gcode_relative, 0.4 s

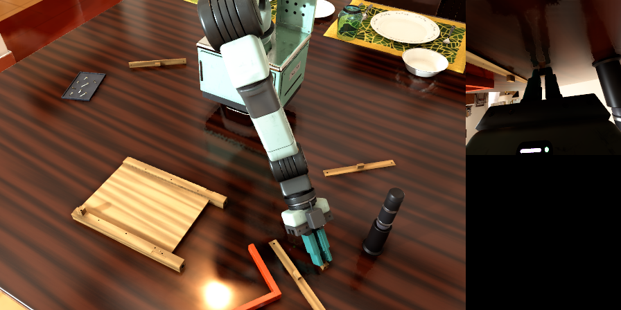R 416 391 20, 37 60 -71, -85 53 0, 13. Camera 919 451 813, -61 -34 -71, -49 87 0

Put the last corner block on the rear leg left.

G91 G1 X-0.4 Y-0.5 Z6.5 A0.0 B0.0 C0.0 S8.3
